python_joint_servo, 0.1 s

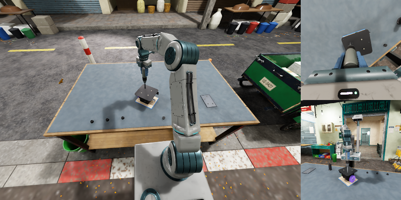R joints 3 40 26 72 -17 72 -109, 650 123 275, 0 0 -100, -75 -67 0, 36. Torso joints 512. Base. Camera -2 142 757, 62 -6 -78, -10 -99 0
arm.servo_j([0.060, 0.695, 0.454, 1.258, -0.295, 1.256, -1.906])
arm.gripper.move(0.036)
torso.move(0.512)
base.move(0.000, 0.000, 0.000)

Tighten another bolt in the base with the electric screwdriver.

arm.servo_j([0.060, 0.701, 0.454, 1.260, -0.294, 1.252, -1.907])
arm.gripper.move(0.026)
